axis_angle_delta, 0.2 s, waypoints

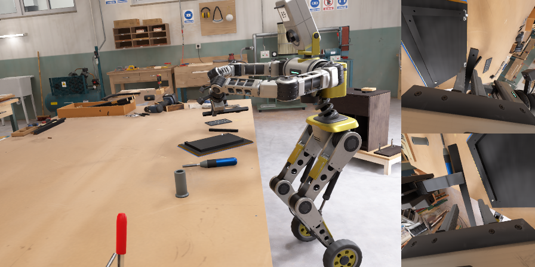R 479 -18 187, 0 71 -71, 0 -71 -71, 45. L 540 5 174, -1 -71 -71, 0 -71 71, 14. Base. Camera 940 1620 521, -19 -95 -26, -97 22 -8

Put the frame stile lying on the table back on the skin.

right position: -0.4 -3.1 1.4; rotation: -0.99 0.14 0.00 2.1
left position: 0.0 0.0 0.0; gripper: 0.0
base: 0.0 0.0 0.0
